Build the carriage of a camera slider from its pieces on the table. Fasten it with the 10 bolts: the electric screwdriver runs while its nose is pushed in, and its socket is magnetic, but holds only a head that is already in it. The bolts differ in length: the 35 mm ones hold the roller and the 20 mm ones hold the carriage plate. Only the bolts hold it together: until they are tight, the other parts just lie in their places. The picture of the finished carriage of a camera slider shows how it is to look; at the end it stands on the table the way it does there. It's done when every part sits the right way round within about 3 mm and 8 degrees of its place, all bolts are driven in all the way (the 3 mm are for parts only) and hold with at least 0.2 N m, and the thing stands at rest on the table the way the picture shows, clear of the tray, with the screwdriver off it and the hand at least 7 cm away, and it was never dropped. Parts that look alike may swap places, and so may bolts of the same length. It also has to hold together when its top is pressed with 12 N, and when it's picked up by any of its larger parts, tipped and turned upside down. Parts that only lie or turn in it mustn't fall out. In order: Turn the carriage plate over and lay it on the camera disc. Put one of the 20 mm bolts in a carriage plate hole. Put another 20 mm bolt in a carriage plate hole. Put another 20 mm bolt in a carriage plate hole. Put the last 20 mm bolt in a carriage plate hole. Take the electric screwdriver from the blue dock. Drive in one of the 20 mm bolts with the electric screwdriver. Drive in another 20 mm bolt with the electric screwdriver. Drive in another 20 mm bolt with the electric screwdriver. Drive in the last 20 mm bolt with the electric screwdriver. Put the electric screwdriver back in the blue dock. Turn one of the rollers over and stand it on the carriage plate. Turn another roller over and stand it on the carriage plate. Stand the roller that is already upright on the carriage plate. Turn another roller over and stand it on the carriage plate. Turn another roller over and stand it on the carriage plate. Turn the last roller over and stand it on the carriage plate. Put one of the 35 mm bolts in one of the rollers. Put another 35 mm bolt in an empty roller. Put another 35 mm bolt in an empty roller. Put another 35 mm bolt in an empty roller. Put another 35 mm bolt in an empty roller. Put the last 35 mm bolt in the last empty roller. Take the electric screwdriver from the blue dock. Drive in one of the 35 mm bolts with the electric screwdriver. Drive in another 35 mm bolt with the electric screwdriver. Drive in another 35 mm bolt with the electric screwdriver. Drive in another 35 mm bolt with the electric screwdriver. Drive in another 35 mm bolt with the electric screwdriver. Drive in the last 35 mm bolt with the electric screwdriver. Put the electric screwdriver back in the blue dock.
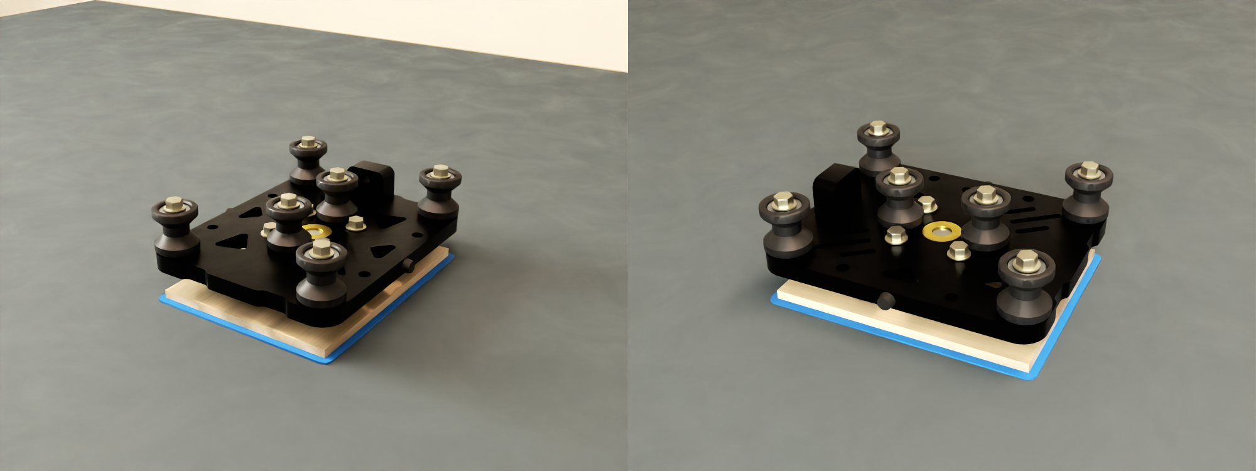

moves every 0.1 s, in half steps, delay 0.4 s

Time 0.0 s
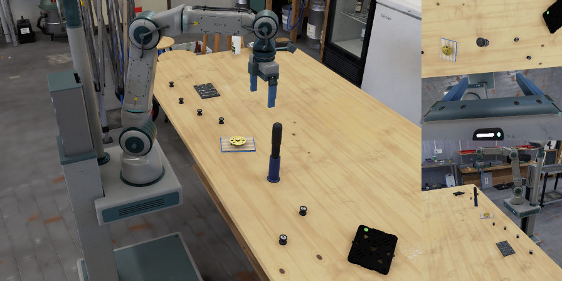C532 R536664563499600497532497405110e450611574

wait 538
R500496500
R500484500e500484500
R500468500e500466500
R500454500e500450500
R500446500e500442500
R500440500e500436500
R500438500e500432500
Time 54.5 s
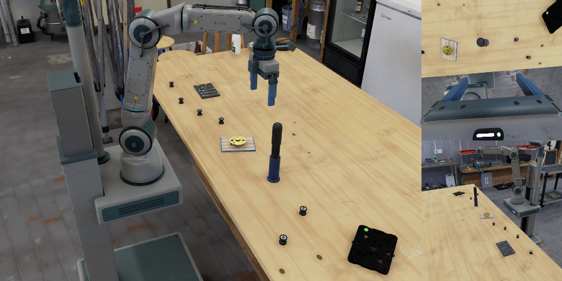C532 R536661563499600497532497405110e450610574

R500444500e500430500
R500456500e500436500
R500470500e500448500
hold
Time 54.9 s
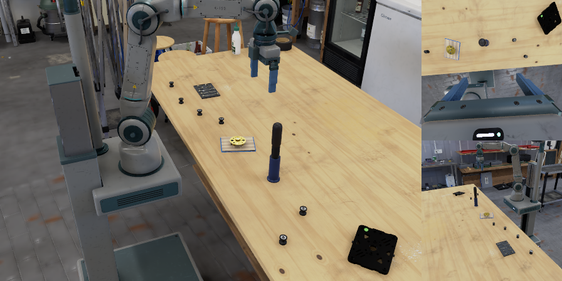C532 R536650563499600497532497405110e450600574

hold
hold
hold
hold
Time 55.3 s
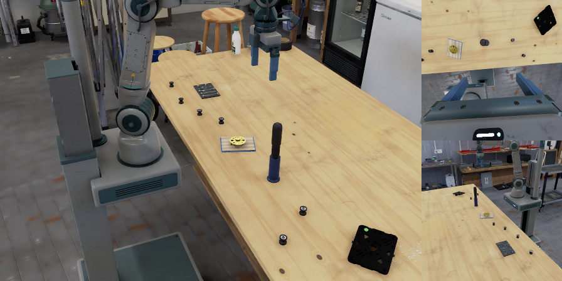C532 R536642563499600497532497405110e450590574

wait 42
B500500502
R500500504 B500500507
R501500512500496500500 B500500514
R501500522500494500500 B500500522
R501500526500494500500 B500500529
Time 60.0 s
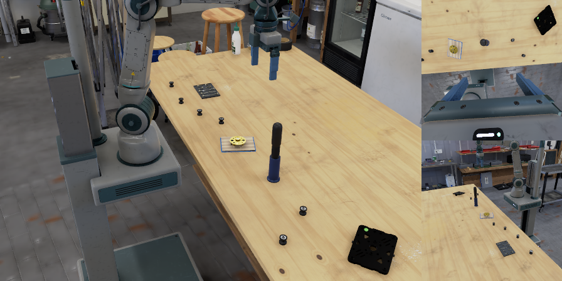C532 R536641563499600497532497405110e450589574

R501500526500494500500 B500500535
R499498524500494500500 B500500540
R499498524500494500500 B500500546
R497500524500494500500 B500500551
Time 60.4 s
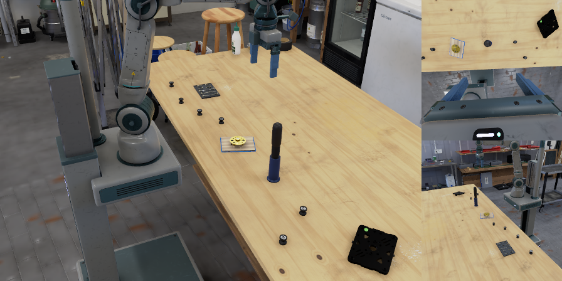C532 R537641569499600497537497407110e450589575

R497500522500494500500 B500500557
R495500520500496500500 B500500562
R495500520500496500500 B500500567
R493500520500494500500 B500500571
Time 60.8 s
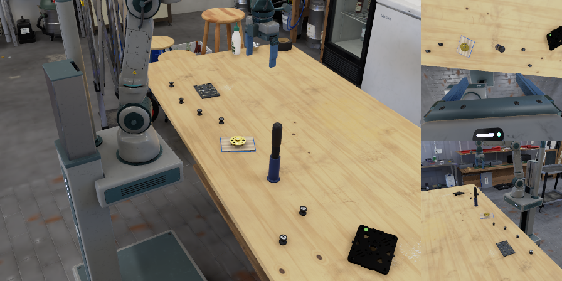C532 R536641585500600497549497413110e449589579

R493500518 B500500575
R493500514500496500500 B500500579
R493500512500496500500 B500500582
R493498512500496500500 B500500585
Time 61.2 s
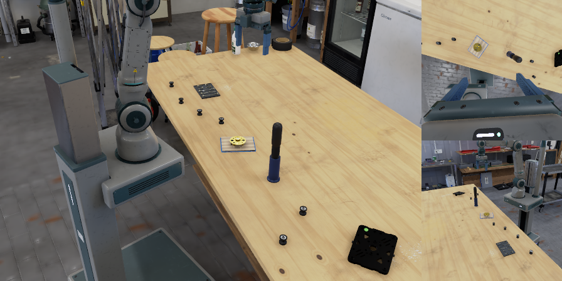C532 R530641609500600496566497425110e447589585

R495498510 B500500587
R494500508500498500500 B500500589
R494500506 B500500590
R494500504500498500500 B500500590
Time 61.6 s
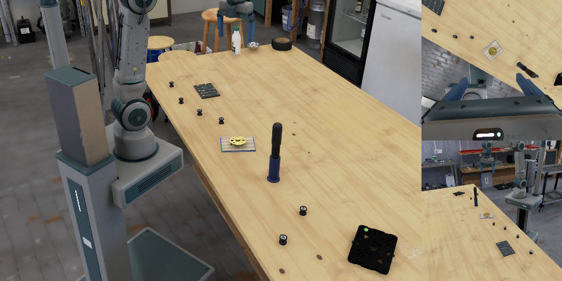C532 R515641638501600497584497447110e443589591

B500500590
B500500590
B500500589
R502500498 B500500587
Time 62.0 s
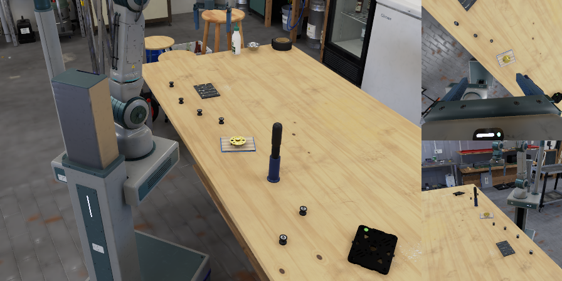C532 R494641661502600497596497471110e437589596

R504500498 B500500585
R508500498502502500500 B500500583
R508500498 B500500580
R510500497500502500500 B500500576
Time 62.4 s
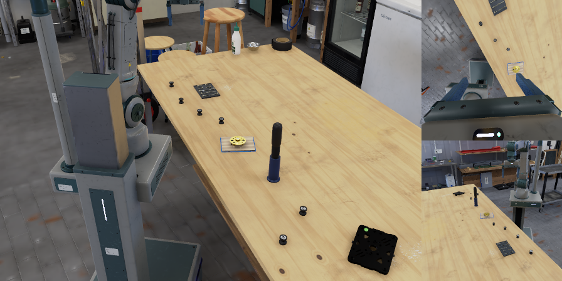C532 R468641677503600497600497497110e429589600

R512500497500504500500 B500500572
R516500497500504500500 B500500567
R518498497500504500500 B500500562
R518498499500504500500 B500500557
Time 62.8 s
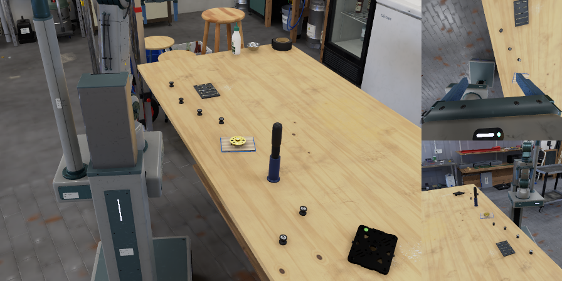C532 R442641686503600499598497520110e422589601

R520500499500504500500 B500500552
R520502499500504500500 B500500547
R522500501500506500500 B500500540
R522500501500506500500 B500500534
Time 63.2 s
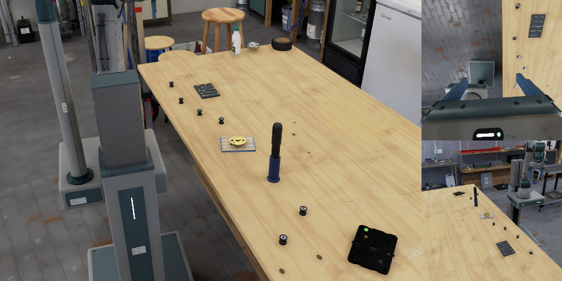C532 R424641688503600499594497535110e417589601

R524500501500506500500 B500500527
R524500501500506500500 B500500521
R526500503500506500500 B500500515
R526500503500506500500 B500500508
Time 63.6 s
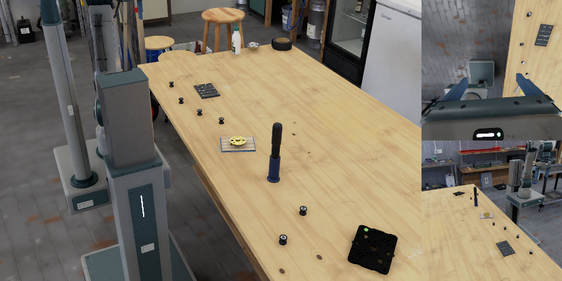C532 R410641687504600500589497546110e413589600

R524500503500506500500 B497500502
R522500501500506500500 B490500499
R518500499 B478500499
R514498497500502500500 B466500500
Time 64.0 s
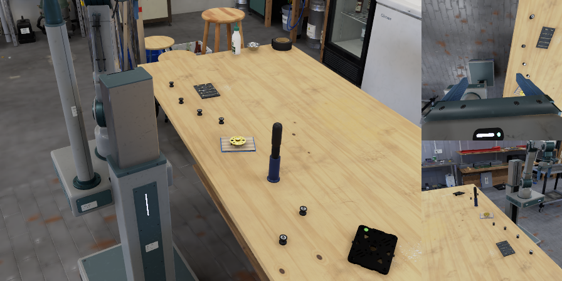C532 R407641687503600500588497548110e412589600

B456500500
B447500500
B440500500
R500500498 B435500500
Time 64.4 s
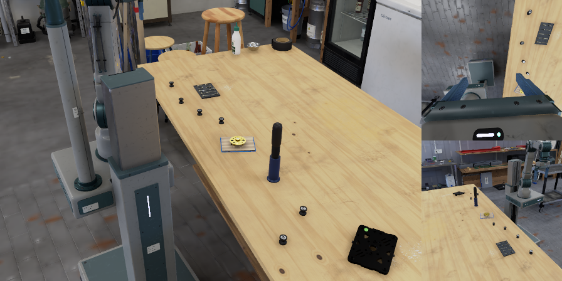C532 R413642684503600499589497545110e414589597

B432500500
B431500500
B432500500
B436500500
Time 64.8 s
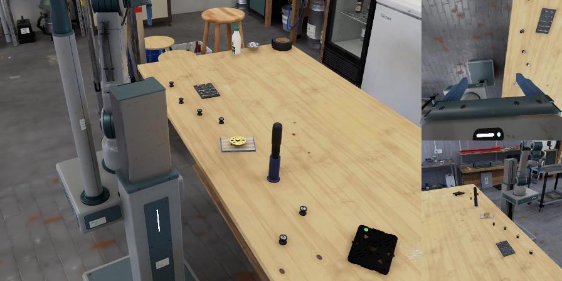C532 R422641669504600499589497545110e424589579

B442500500
B449500500
B458500500
B468500500
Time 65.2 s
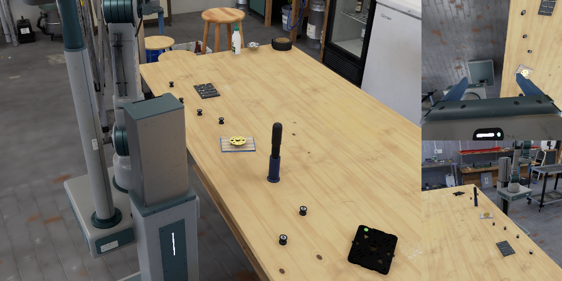C532 R436641643503600499589497545110e438589554

B480500500
B492500499
R504500502500502500500 B499500489
R520500503500506500500 B501500472
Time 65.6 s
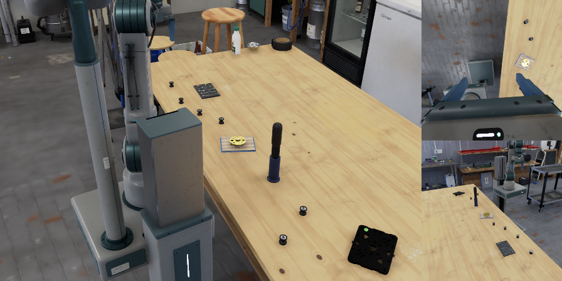C532 R448641621503600500589497545110e449589535

R544500500500512500500 B500500455
R554500499500512500500 B500500451
R534500498500508500500 B500500461
R496500500500500500500 B500500481
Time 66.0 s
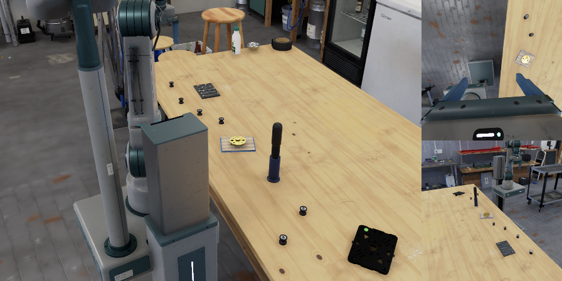C532 R451641617503600500590497544110e451589530

R462500504500492500500
R448500507500488500500
R460500506500490500500
R482500501500494500500
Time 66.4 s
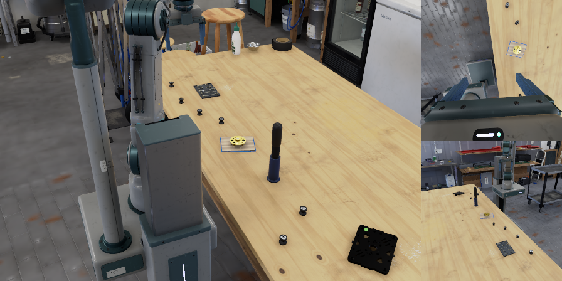C532 R474641616503600499597497525110e456589531

R494500500
hold
hold
hold
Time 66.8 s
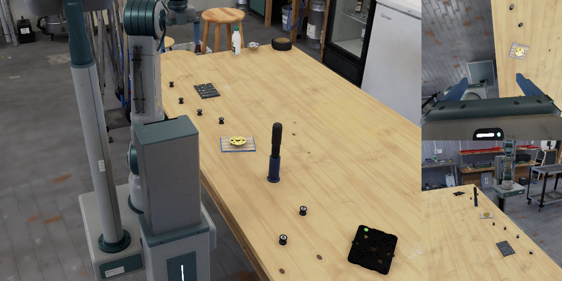C532 R467641617503600499595497531110e455589531

hold
hold
hold
hold
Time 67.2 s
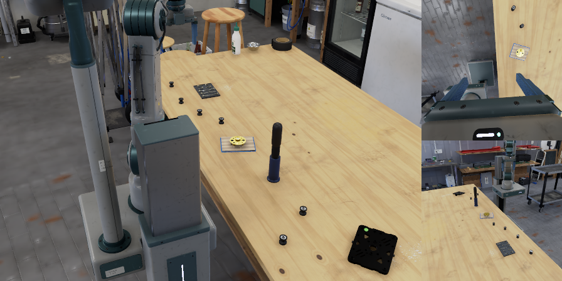C532 R466641617503600499595497532110e455589531

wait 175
R502502498
R512504493500504500500
R527510488500510500500
R545520480502518502500
R562528471502526502500
R578532462502532502500
R586536457502534502500
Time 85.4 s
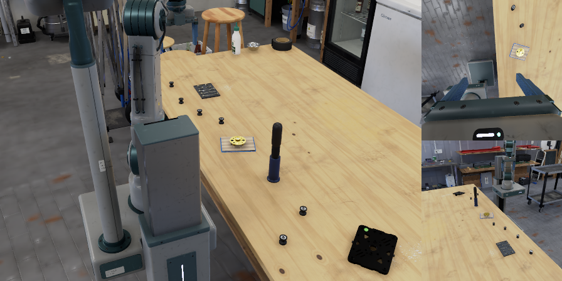C532 R467642616503600499595497532110e455589530

R588538455502536502500
R587538451502536502497
R583540449502534500507
R581540445502534500495
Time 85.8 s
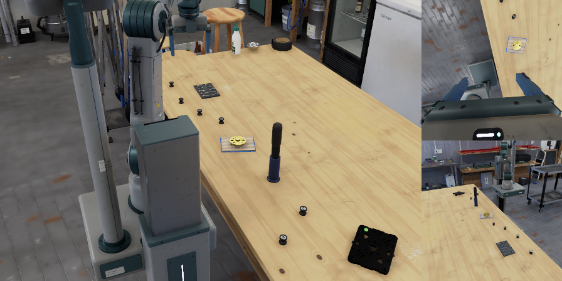C532 R477646612502600500598498517110e456589526

R575540438502534502500
R570542432502534502493
R566542426502532500500
R564542424500532500493
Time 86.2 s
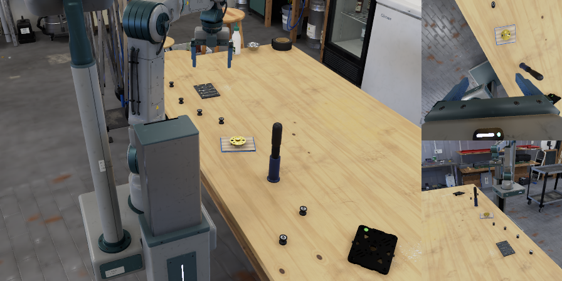C532 R495654603500600501600500492107e458588523

R564542424500532502500
R564544426502532502493
R564542426502532502500
R562542424502532500494
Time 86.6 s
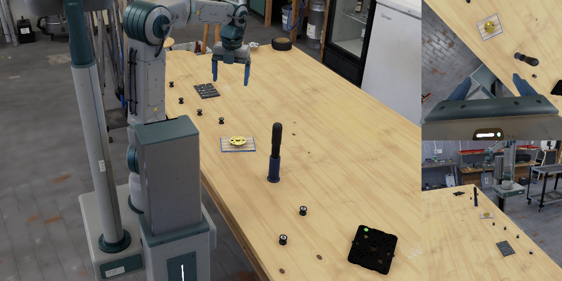C532 R513664589500600503594501465095e459588519

R564542426502532500500
R564544426502532502495
R564544426500532502500
R564544426500534502500
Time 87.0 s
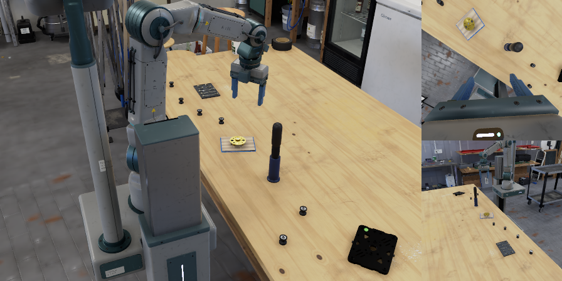C532 R526673573499600505583504444081e461588519

R564546428502534500500
R566548430502534500500
R566550430502534502500
R566552432502534502503
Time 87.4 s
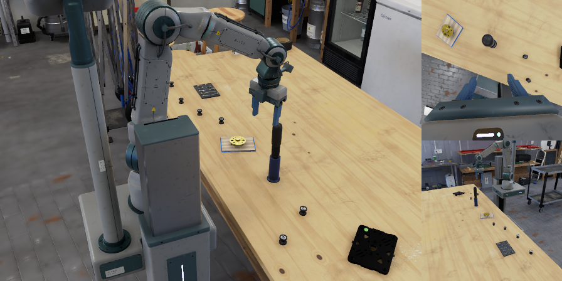C532 R540682558499600506568505427070e466589523

R566550430502534500500
R566548430500534500495
R564550430500534502500
R564552432502534502500
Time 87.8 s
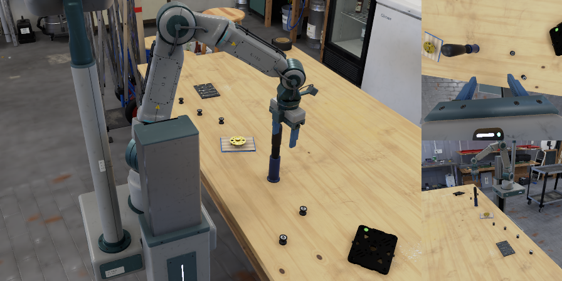C532 R553691546499600508551507414070e478593531

R564552430502536500500
R564550430502536500500
R566550432502534500500
R566552434502532500500
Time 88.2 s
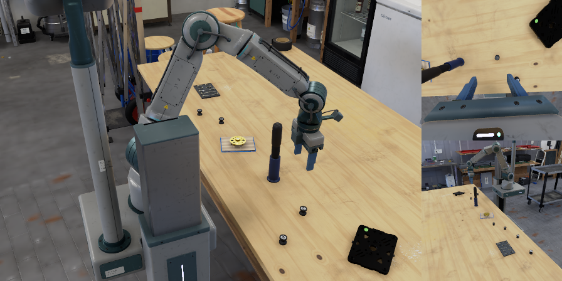C532 R569703529499600509525509403068e494600536

R567554436502532502500
R567554436502534502500
R569556436502534500500
R567556438502532500500
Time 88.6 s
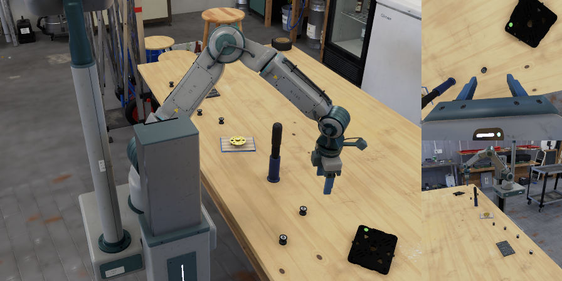C532 R583713515501599511499511401068e511610535

R565556440502532500500
R563556442500532500500
R557556449500528500500
R548552461502522500500
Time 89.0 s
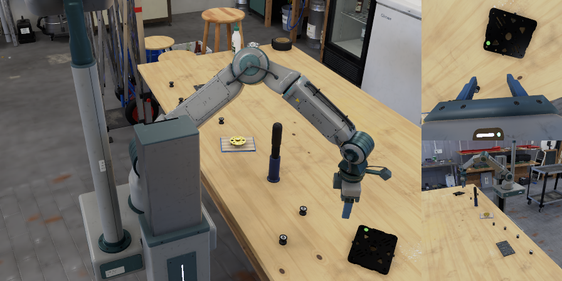C532 R598725501502599512476512404068e527624529

R535546476502514500500
R521536489500508498500
R510524497
R502514502
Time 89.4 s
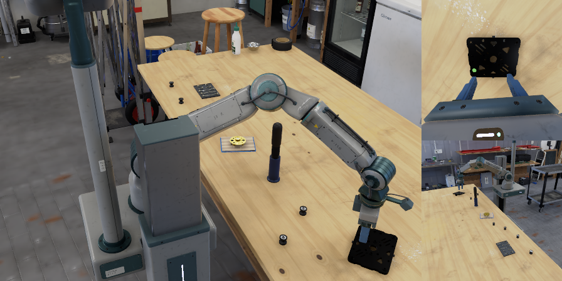C532 R611737489503599512455512412068e538641521

R500506502500500500500
hold
hold
hold
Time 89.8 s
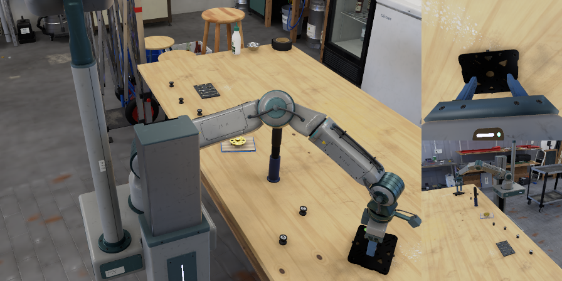C532 R617744485504599512449513415068e542649517

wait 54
R502500500
R504502502
R504506504
R504512504
R502514504
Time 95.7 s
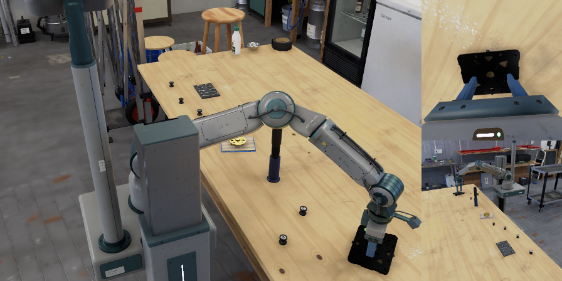C532 R617746486504599512449513415068e542650517

R502512504
R500508502
hold
hold
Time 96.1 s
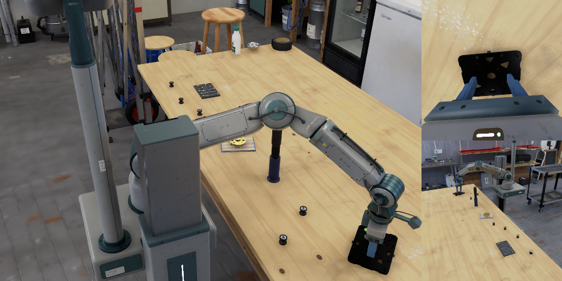C532 R618746486504599512449513415068e543651517

hold
hold
hold
hold
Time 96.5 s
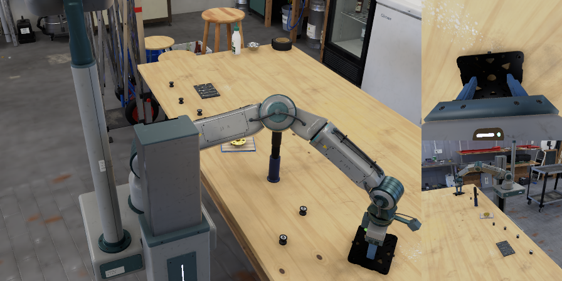C532 R618749486504599512449513415068e543652517

hold
R500502502
R500506502
R500508502
R500506500
R500508500
R500508500500500500460
R500508500500500500460
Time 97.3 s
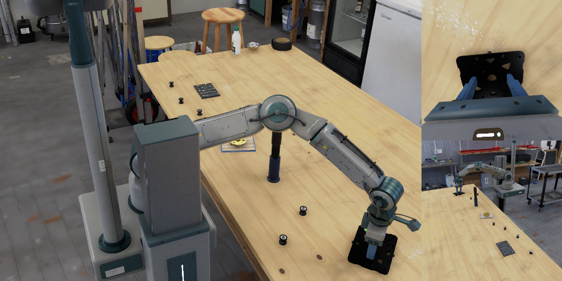C532 R618749487504599512449513415068e543652517

R500508502500500500460
R500508502500500500490
R500508502500500500490
R500508502500500500490
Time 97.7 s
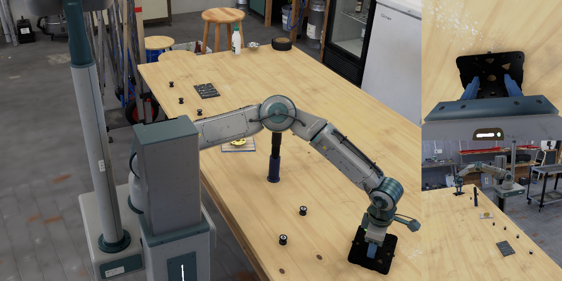C532 R618749487505599513449513415057e543652517

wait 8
Re499494478
hold
hold
R500506500500498500500
R500504500500494500500
R500504500500486500500
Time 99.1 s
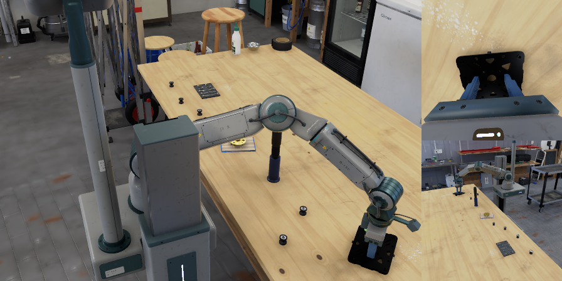C532 R618749487505599512449513415057e543651515

R500504500500476500500
R500502500500470500500
R500502500500468500500
R500504500500470500500
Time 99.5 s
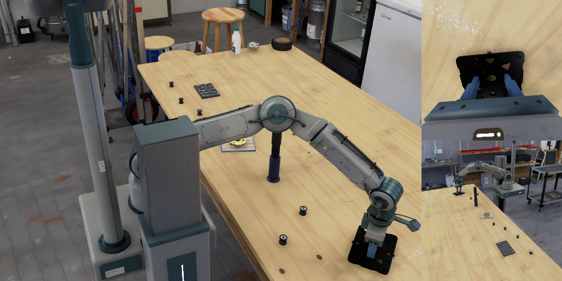C532 R618749487505599513449513415057e543651514

R500504500500476500500
R500504500500484500500
R500504500500490500515
R498504500500494500511
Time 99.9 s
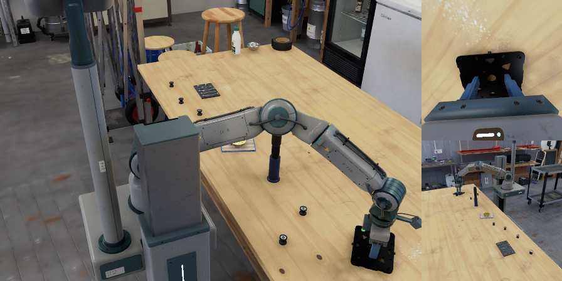C532 R618749487502599513466513407057e543652512

hold
R500504504500500502500
hold
R500504502
